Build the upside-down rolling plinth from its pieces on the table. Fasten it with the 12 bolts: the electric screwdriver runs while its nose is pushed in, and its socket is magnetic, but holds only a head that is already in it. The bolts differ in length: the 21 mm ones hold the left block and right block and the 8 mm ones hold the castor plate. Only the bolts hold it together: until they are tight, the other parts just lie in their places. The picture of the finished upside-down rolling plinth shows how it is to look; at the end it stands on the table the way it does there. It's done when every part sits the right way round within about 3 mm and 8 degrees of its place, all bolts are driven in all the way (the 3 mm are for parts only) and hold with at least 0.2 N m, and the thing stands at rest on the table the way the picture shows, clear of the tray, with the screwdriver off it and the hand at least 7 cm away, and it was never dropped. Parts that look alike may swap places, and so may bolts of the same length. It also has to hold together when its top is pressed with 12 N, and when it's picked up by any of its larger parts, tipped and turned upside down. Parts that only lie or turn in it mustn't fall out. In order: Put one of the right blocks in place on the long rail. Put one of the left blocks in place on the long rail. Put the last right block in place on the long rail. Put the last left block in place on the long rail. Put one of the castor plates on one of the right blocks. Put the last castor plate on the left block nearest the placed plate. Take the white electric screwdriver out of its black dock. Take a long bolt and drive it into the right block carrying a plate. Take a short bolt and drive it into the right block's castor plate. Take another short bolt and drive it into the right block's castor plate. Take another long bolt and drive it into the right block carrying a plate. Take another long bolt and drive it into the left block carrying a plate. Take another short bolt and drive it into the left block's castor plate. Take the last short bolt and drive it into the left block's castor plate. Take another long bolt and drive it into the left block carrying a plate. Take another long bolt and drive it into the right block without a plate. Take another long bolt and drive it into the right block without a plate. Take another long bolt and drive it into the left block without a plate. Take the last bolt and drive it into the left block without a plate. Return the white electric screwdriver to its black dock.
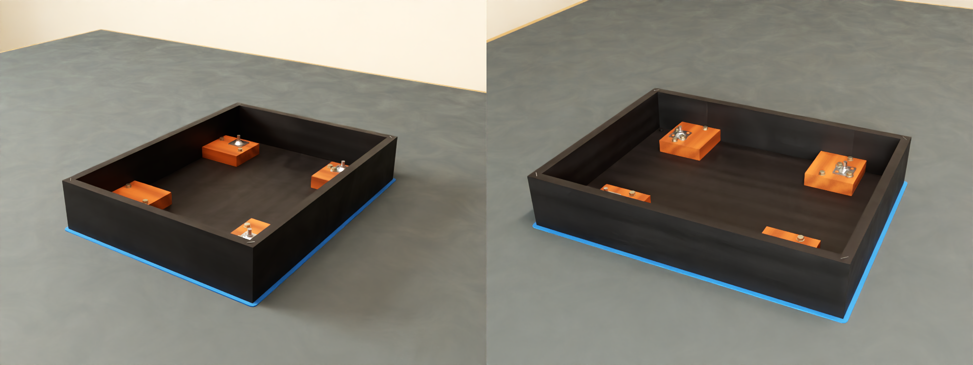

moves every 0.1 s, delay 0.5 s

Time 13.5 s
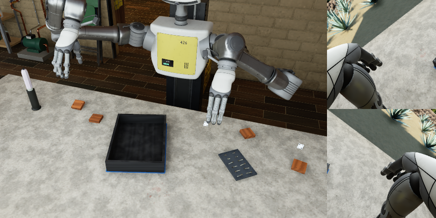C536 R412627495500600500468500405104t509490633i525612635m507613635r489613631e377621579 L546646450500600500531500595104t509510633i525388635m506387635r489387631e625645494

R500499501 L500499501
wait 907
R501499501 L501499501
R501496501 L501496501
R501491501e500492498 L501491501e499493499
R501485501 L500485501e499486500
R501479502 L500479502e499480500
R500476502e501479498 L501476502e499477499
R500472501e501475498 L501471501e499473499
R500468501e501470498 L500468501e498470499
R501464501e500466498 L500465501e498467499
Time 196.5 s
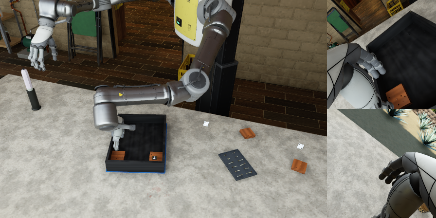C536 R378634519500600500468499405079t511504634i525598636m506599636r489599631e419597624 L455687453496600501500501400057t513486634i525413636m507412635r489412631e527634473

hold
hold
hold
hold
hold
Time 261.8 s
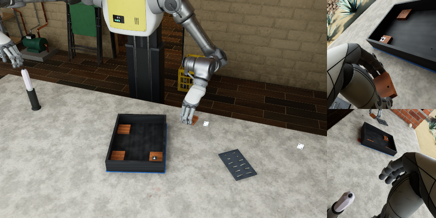C536 R328641536500600499588499452079t511504634i525598636m506599636r489599631e303596631 L527690497501600500545500589046t514478634i525416635m507415635r489414631e570669594

L469517501500489499500t501475493
L484524501500494500500t501475494
L496527501t501475494
L502526501t501475494
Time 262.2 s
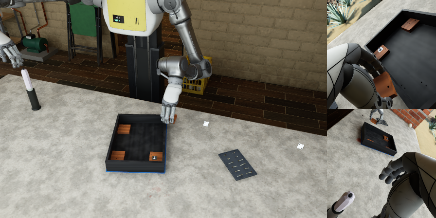C536 R328641536500600499588499452079t511504634i525598636m506599636r489599631e303596632 L500690497500600500517500599046t514478633i525416635m507415635r489414631e543682586

L503522501t501474493
L502514501t501474493
L502506501t500474493
Lt500474493
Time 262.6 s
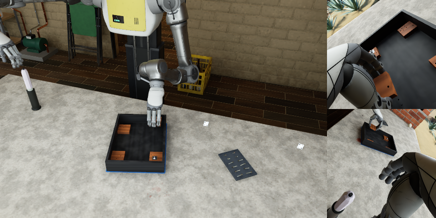C536 R328641536501600499588499452079t511504634i525598636m506599636r489599631e303596632 L488697497501600500503500600046t514478634i525416635m507415635r489414631e534685588

Lt500474493
Lt500474493
L501499501500499500500t500474493
Lt500474493
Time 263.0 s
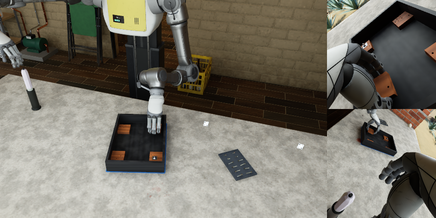C536 R328641536501600499588499452079t511504634i525598636m506599636r489599631e303596632 L489705498501600500504500600046t514478634i525417635m507415635r489414631e534686591

Lt500474494
Lt500474494
Lt500474493
Lt500474493
Lt500474493
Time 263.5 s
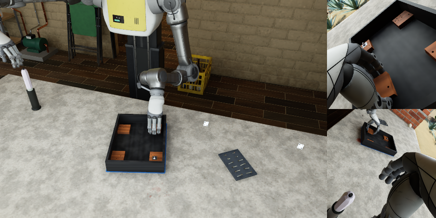C536 R328641536501600499588499452079t511504634i525598636m506599636r489599631e303596632 L489706498501600500503500600046t514478634i525417635m507415635r489414631e534686592

Lt500475493
Lt500475493
Lt500475493
Lt500475493
Lt500475493
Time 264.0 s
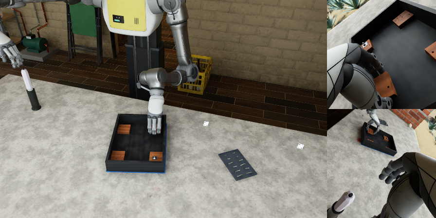C536 R328641536501600499588499452079t511504634i525598636m506599636r489599631e303596632 L489705498501600500503500600046t514478634i525417635m507415635r489414631e534686592

Lt500475493
Lt500475494r500504499
Lt500475494
Lt500475494
Lt500474493
Lt500474493
Lt500474493
Lt500474494
Lt500474494
Lt500474493
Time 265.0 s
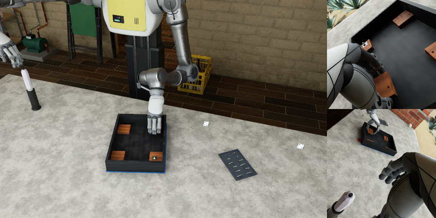C536 R328641536501600499588499452079t511504634i525598636m506599636r489599631e303596632 L489705498501600500503500600046t514478634i525417635m507415635r489415631e534686592

Lt500474493
Lt500474493
Lt500474493
Lt500474493
Lt500474493
Lt500474493
Lt500474493
Lt500474493
Lt500474493
Lt500474493
Lt499474493
Lt499474493
Lt499474493
Lt499474493
Lt499474493
Lt499474493
Lt499474493
Lt499474493
Lt499474493
Lt499474493r501503500
Lt499474493
Lt499474493
Lt499474493
Lt499475493
Lt499475493
Lt499475493
Lt499475493
Lt499475494
Lt499475494
Lt499475494
Lt499474493
Lt499474493
Lt499474493
Lt499475494
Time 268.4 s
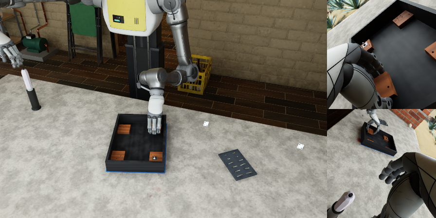C536 R328641536501600499588499452079t511504634i525598636m506599636r489599631e303596632 L489705498501600500503500600046t514478634i525417635m507415635r490414631e534686592

L503500500t499475494
L506501501499499500500t499474493
L509502502499498500500t499474493
L509503502499497499500t499474493
L506503501t499475494
L503504501499499500500t499475494
L501504501t499486497i499508499m500504499r500502500
Lt500499500i500501500m500501500r500501500
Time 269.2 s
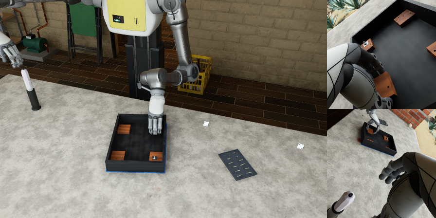C536 R328641536501600499588499452079t511504634i525598636m506599636r489599631e303596632 L490706498501600499502501600046t514478634i525417635m507415635r490414631e535686592

Lt500501500i500499500m500499500r500499500
hold
Li500499500m500499500r500498500
Lt500501500i500499500m500499500r500498500
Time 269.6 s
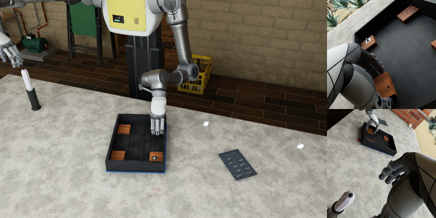C536 R328641536501600499588499452079t511504634i525598636m506599636r489599631e303596632 L492708498501600498499502600046t514478634i525417635m507415635r490414631e535686595

Lt500503500i500496500m500496500r500496500
Lt499504500
Lt500502500i500498500m500498500
Li500501500m500501500
Li500502500m500502500
hold
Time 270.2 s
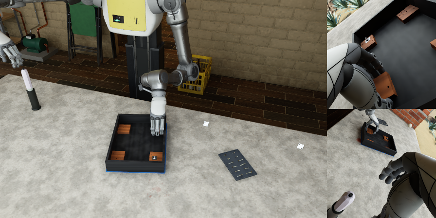C536 R328641536501600499588499452079t511504634i525598636m506599636r489599631e303596632 L492708498501600498499502600052t513481634i525414635m507413635r490411631e535686595

hold
hold
L501500500
hold
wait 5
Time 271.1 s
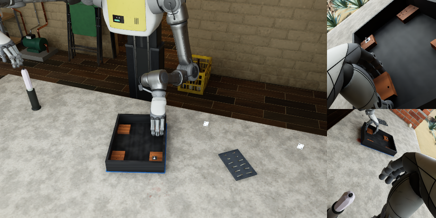C536 R328641536501600499588499452079t511504634i525598636m506599636r489599631e303596632 L492708498501600498499502600055t513483634i525413635m507412635r490409631e535686595

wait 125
L501498501
L502490500
L502480500
L501467500e500496482
L500459500
L501462500t500502500
L501470500r499501500
L501483501r499502500
Lr499503500
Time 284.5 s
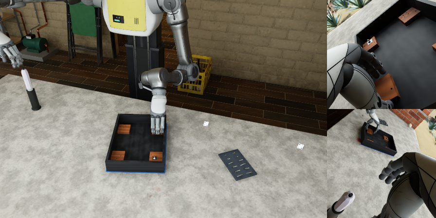C536 R328641536501600499588499452079t511504634i525598636m506599636r489599631e303596632 L492703498501600498499502600054t513483634i525413635m507412635r490409631e535686591

L501499501
Lm499501500
hold
Lt500501500i499499500
